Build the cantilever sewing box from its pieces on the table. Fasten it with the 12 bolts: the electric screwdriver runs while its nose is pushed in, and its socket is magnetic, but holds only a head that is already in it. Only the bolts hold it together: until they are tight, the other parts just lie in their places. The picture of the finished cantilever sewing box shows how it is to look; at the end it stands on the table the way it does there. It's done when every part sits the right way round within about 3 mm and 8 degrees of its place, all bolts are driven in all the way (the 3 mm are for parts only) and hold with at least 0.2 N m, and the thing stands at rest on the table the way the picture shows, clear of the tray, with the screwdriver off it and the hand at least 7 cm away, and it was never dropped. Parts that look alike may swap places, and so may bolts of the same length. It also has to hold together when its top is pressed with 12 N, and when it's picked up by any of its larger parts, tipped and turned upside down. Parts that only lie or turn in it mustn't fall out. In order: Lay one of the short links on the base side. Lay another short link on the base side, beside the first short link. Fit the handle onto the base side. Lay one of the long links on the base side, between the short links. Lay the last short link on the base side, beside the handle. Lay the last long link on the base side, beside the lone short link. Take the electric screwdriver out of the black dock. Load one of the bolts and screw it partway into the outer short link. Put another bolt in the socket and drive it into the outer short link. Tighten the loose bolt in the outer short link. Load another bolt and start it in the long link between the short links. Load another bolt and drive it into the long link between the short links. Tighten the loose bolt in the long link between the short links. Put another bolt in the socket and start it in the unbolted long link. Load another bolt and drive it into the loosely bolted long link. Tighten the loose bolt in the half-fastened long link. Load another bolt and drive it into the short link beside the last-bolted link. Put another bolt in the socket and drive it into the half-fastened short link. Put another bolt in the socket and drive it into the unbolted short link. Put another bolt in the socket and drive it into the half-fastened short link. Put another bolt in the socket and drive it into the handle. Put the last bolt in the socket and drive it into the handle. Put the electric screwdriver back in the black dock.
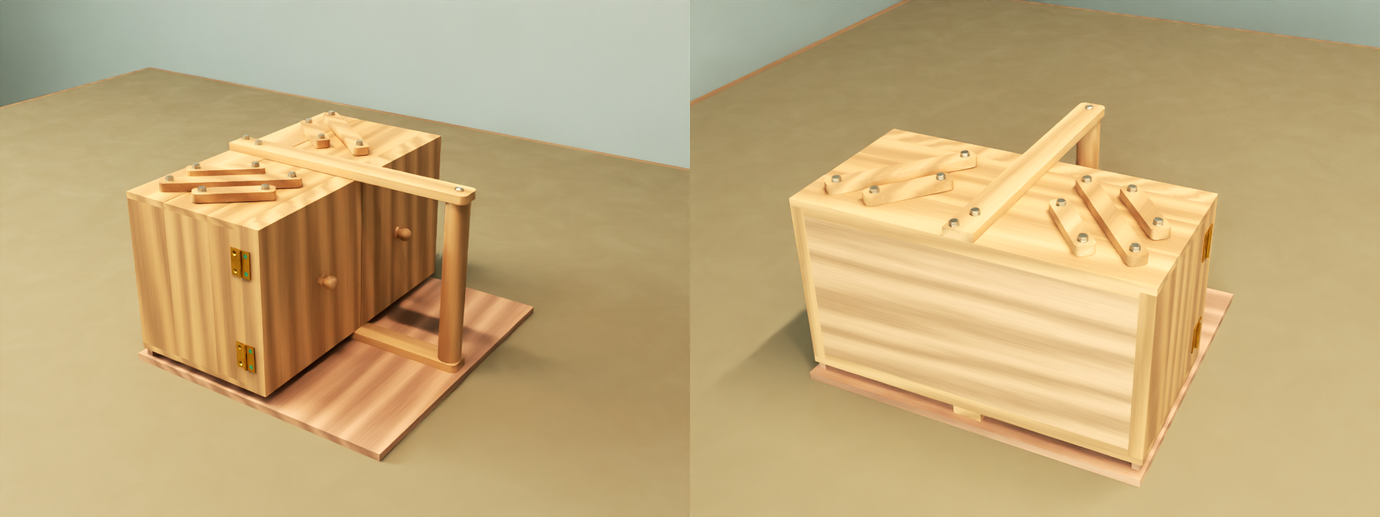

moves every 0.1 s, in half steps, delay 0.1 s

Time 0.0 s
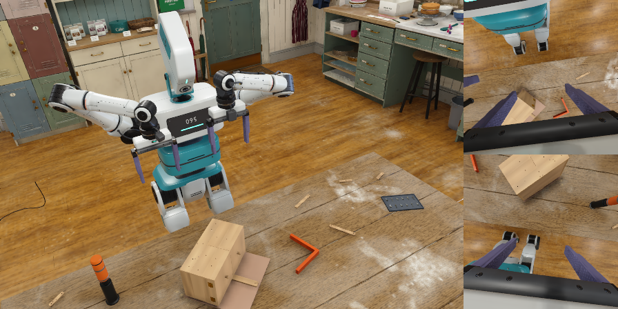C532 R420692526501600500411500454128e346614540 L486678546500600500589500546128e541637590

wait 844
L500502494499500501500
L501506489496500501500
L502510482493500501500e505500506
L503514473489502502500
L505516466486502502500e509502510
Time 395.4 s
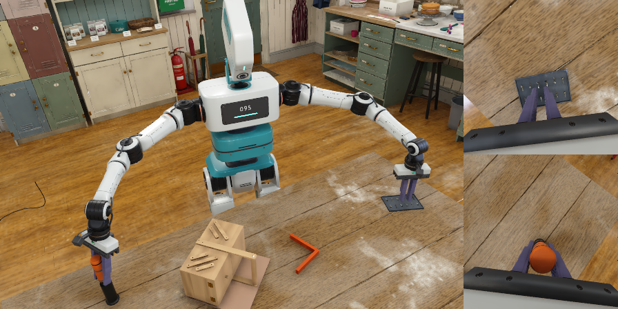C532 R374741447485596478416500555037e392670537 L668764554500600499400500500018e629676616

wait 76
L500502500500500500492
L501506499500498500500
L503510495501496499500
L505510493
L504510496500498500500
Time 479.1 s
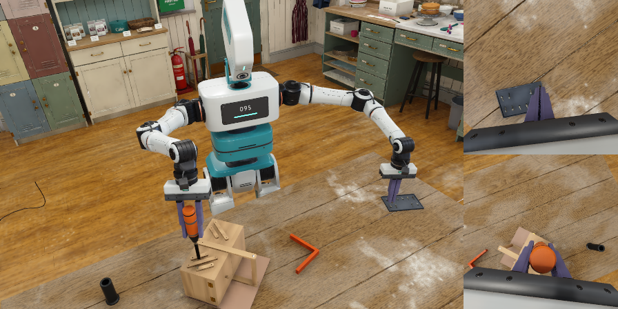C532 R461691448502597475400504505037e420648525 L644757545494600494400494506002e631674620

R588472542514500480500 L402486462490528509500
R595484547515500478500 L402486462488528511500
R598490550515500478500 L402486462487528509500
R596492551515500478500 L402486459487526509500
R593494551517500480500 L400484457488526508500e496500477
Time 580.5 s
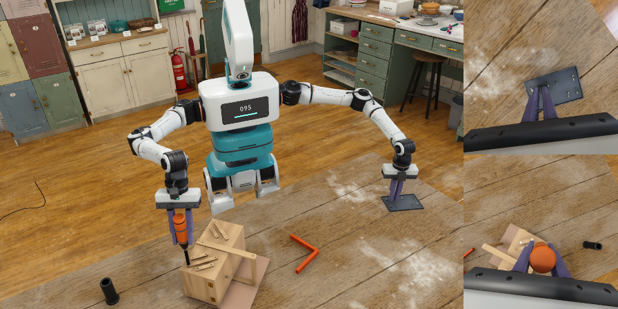C532 R449703449498596473400500505037e408656528 L658766558500600500599500488010e631676624

L499510499
L500510497
L501510499
L500508500
L500506500
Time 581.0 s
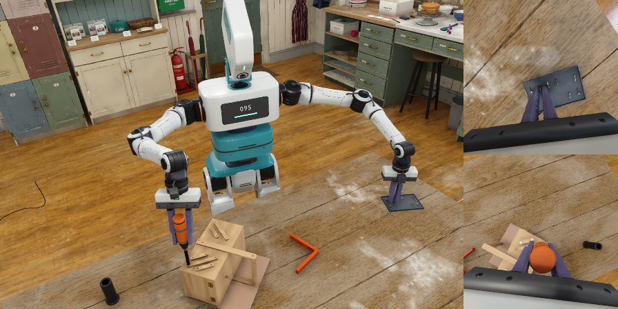C532 R449703449499596473400500505037e408656528 L658769558500600500599500488010e630677623

hold
R501498499 L500502500
hold
hold
hold
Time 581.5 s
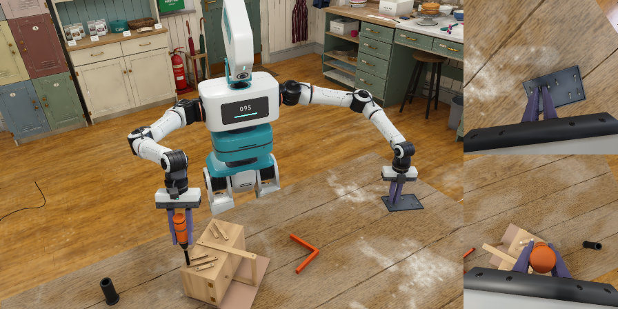C532 R449703449498596473400500505037e408656527 L658769558500600500599500488010e630677623

hold
R500502500
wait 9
L500502500500500500491
hold
hold
hold
hold
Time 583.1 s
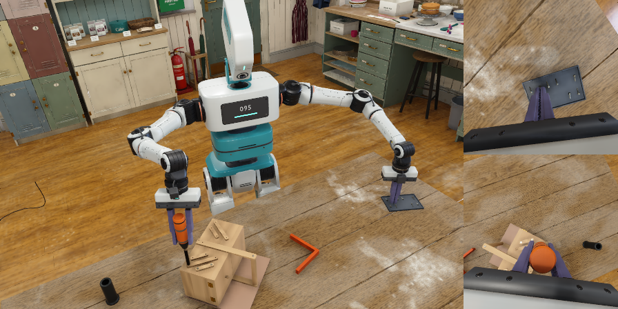C532 R449703449498596473400500505037e408656528 L658769558500600500599500488002e630677623

hold
hold
hold
hold
hold
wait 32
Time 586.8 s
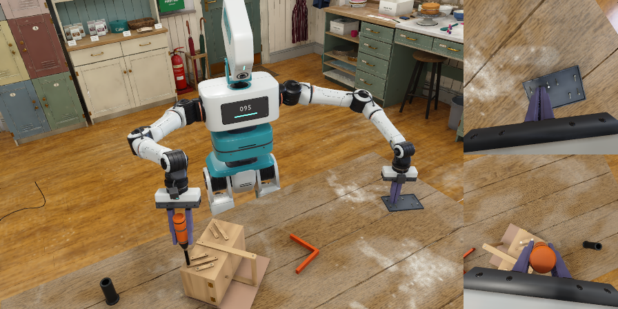C532 R449703449499596473400500505037e408656528 L658769558500600500599500488002e630677623

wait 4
R500498500 L500496500
R500488500 L500478500500502500500
R500476500 L497460497499506499500
R501464501 L478456490499522501500
R505462506 L461460484496538504500
R517462507503500495500 L447468477496550504500
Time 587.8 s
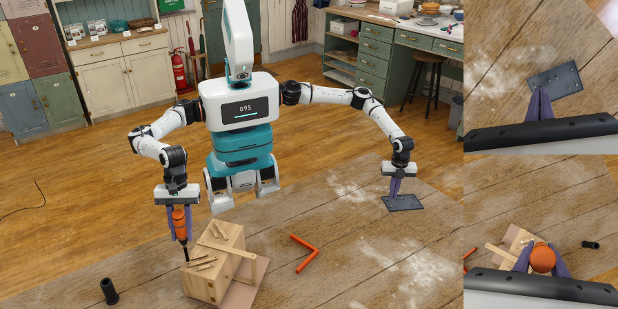C532 R449697450499596474400500505037e409653527 L653760556499600498596500472002e631674626

R533464513508500488500 L439476474494556505500
R555480523512500481500 L438480475494558505500
R570496531517500477500 L439480477494556505500
R576506537519500473500 L438480475493556504500
R577508538520500471500 L436482474491558502500
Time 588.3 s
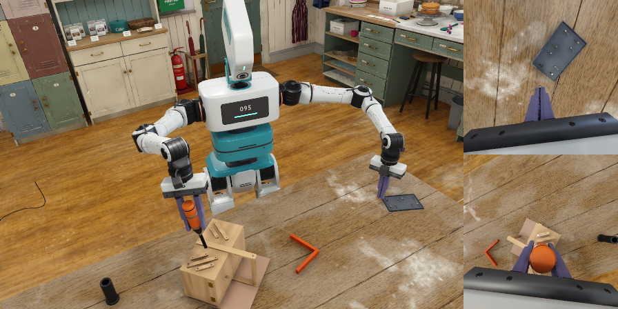C532 R464694456517598487402518506037e415653526 L637754549494600494568500426002e631673626

R578508540521500473500 L438484472491558502500
R580506539521500473500 L439484471491556502500
R580506539521500473500 L438484472489556502500
R577506538523500472500 L436484474487558501500
R577504538523498472500 L438484475489558499500
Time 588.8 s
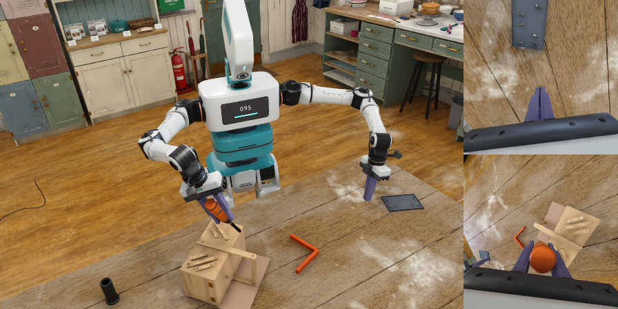C532 R486696467542590507410541513037e420659523 L619749541488599490518492402002e631674622

R576504537523498474500 L439482474489556499500e498496480
R574506538521500476500 L439480474487556501500
R573508540520500477500 L438480475486556499500
R569510538520498480500 L436482474486556499500
R563512535517498483500 L438482472486556499500
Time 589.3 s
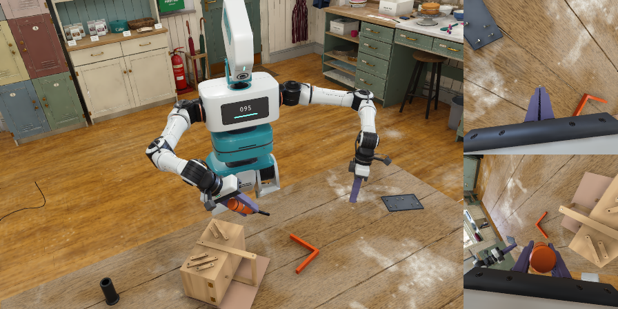C532 R506699478561576525420556522037e426668522 L602744533483597485465480409002e630674616

R552518531511500488500 L438482472485556498500
R538520528505500493500 L436480474483554496500
R523514520 L436482474483554496500
R513508512 L439484474483554496500
R505506506 L438484475482554495500
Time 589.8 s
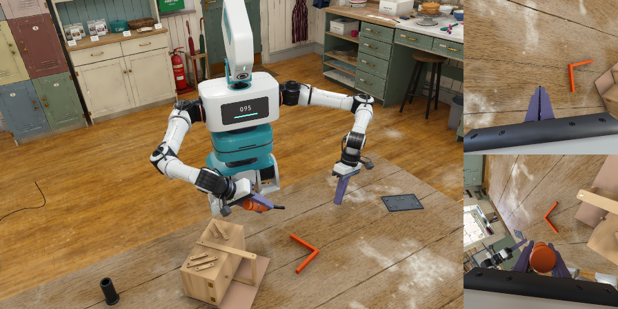C532 R516703484565570529424560525037e427674523 L585739525478596481423471443002e628675608

L438482475482556495500
L438480475482556495500
L441480475479554495500
L441480475479552495500
L439482474481552493500e482496462
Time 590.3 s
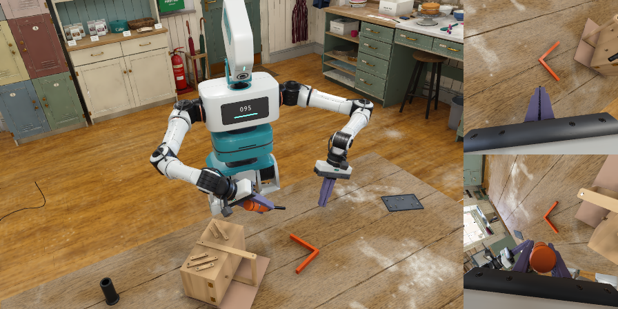C532 R516704485565570529424560525037e427674523 L567734518472593477405471496002e624677599

L438482472479554492500
L436482474476554492500
L436482474476552492500
L439482474476552492500
L443484475478550490500
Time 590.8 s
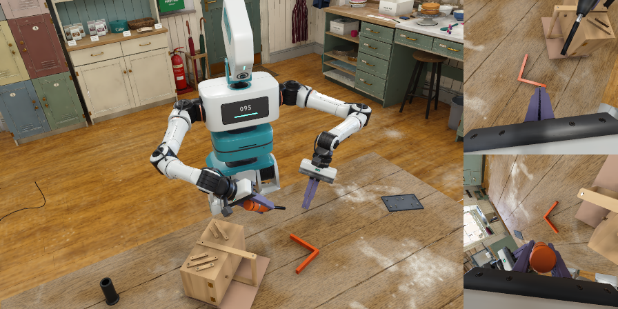C532 R516704485565570529424560525037e427674523 L550729510468591473414484549002e618676588

L449486479479544492500
L456486483483536493500
L464488487486528494500
L475492490489520497500
L483496493493514498500
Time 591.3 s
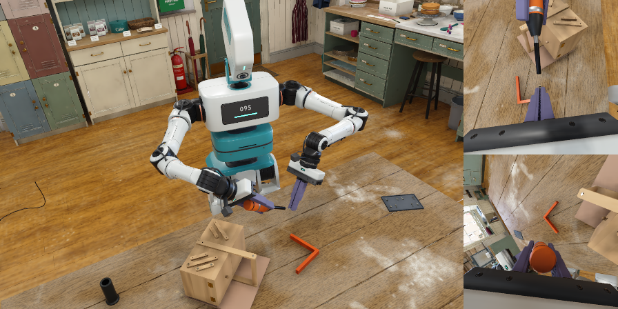C532 R516704485565570529424560525037e427674523 L538726506465589470434499575002e613676581

hold
L497498500
hold
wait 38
L498494494
L494486487
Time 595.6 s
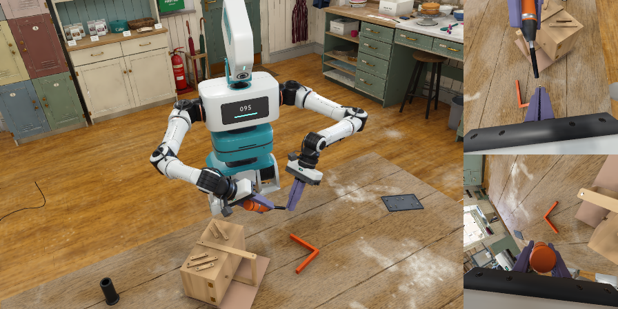C532 R516704485565570529424560525037e427674523 L537725505464589470436499577002e612676580

L492484485
L492486488
L491488492
L492490494
L493492495
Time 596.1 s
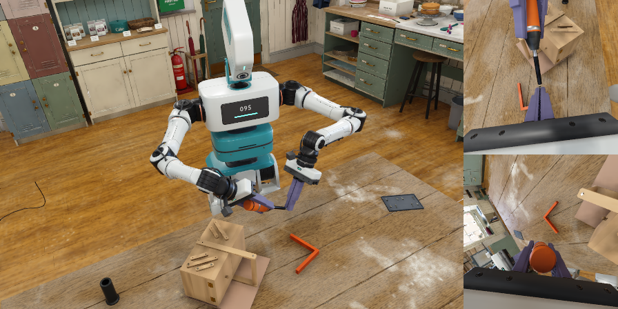C532 R516704485565570529424560525037e427674523 L535722502464589471436500577002e610674577

L493494495
L495494497
R501498501
R503500503501500499500
R503500503
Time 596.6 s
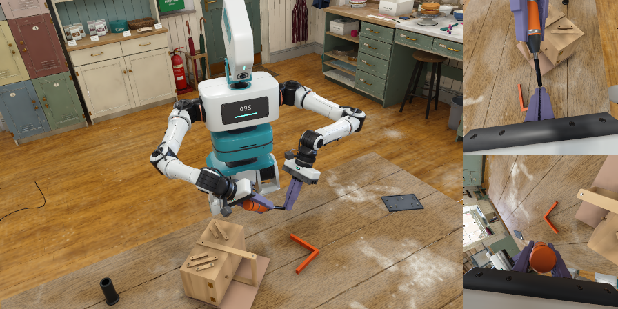C532 R516703484565570529424560525037e427673523 L534721501465589471436499576002e609674576

hold
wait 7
L499500501
L501502504
hold
L497498500
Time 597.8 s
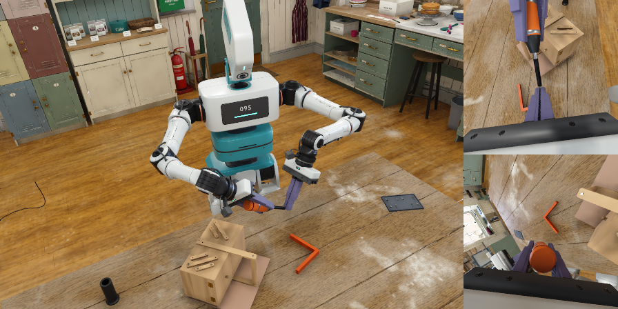C532 R516704485565570529424560525037e427674523 L535721502464589470436500577002e610674577

L493494495
L489492491
L489492491
L488492492
L495494497
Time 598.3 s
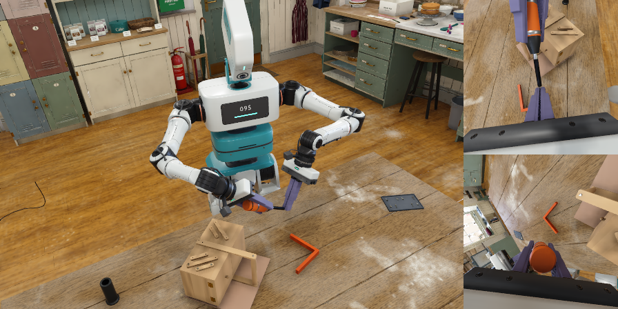C532 R515703484565571528424560525037e426673523 L533720501465589471435499576002e608674575

L501498501
L504500504
hold
hold
hold
hold
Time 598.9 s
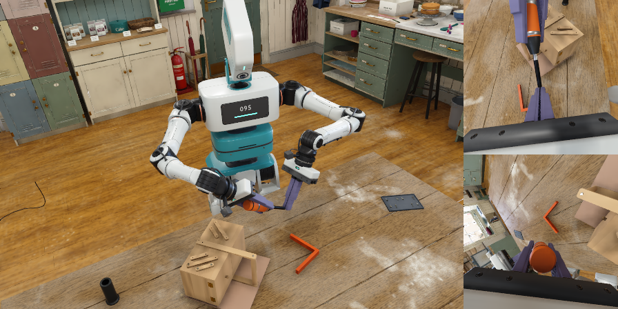C532 R516704484565570529424560525037e427674523 L534720501464589471436499577002e609674576

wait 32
L499500499500500500518
hold
R501498501
hold
hold
hold
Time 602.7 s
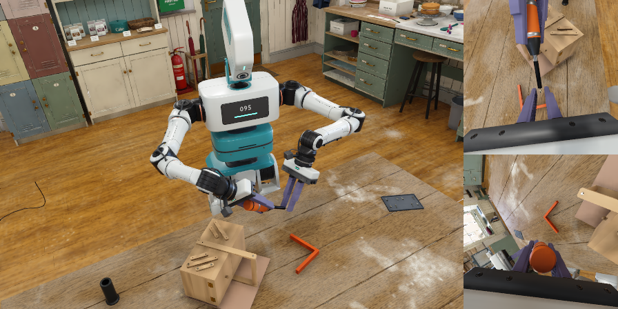C532 R516704485565570529424560525037e427674523 L534720501465589471436499577020e609674576

L504500504
L518504514
L534508526
L552512534503496500500
R497496500499500501500 L569516538507490499500
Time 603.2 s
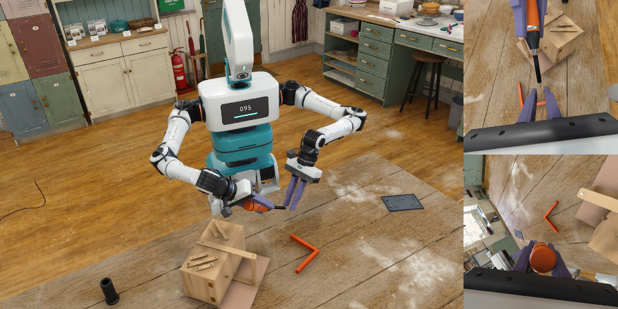C532 R516704485565570529424560525037e427674523 L539722505465589471435499576020e614675582

R486494491491498505500 L581522537511486498500
R473490481485498510500 L589526536513482497500e535492552
R458488473479496516500 L593530541516480497500
R447484467473494518500 L597530542516480497500
R441482464470494521500 L598530541514480495500
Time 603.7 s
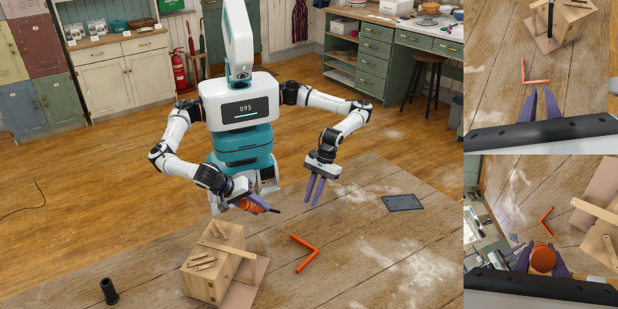C532 R509702480558579521418555515037e424668523 L563729516471593476424493564020e624674597

R438482464470492524500 L599528535513480494503
R438482464472492525500 L597528534513480494500
R437482460472492525500 L596528535514478495500
R436480458473492527500 L596528538513478494496
R436480458474492525500 L598528538512480492500
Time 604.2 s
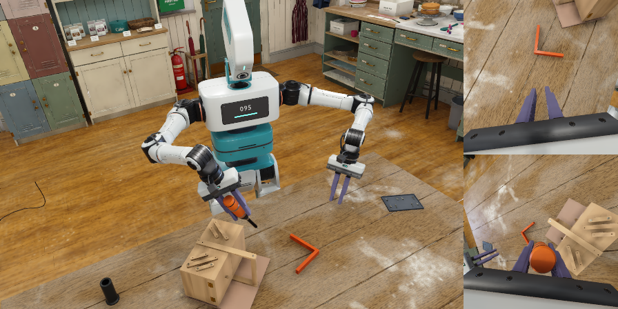C532 R492698469537593500407537496037e421659523 L590737526479596483412489547023e629673611

R439480461476490527500 L600528540512478492500
R441482464477490528500 L595526541513478494505
R447482464479492527500 L595526541512478492500
R451486469480492523500 L597528540509478492500
R460500476485494519500 L598528538509478492500
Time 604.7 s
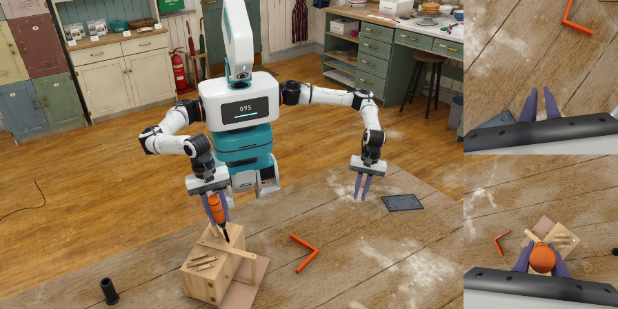C532 R476693459513597481402510482037e419652524 L617744537488599490404491526018e631673620

R471512483489496515500 L599528535510478491500
R488518492 L595528531510480491500e501494504
R496518498 L590526529508480491500
L582528529506480492500
L569536530506484492500
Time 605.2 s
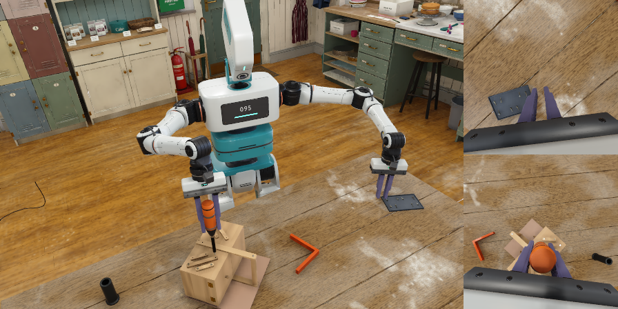C532 R471697455505597475402500479037e418654525 L643752546496600497400497506018e631673622

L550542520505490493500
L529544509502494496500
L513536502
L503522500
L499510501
